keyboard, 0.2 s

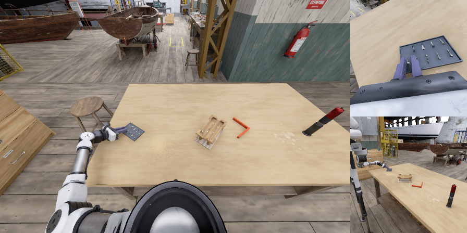R -356 645 499, 51 49 70, 81 0 -59, 15. Base. Head 0 46. Camera 667, 0 72 69, 100 0 0

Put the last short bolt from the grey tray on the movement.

> r3 q1
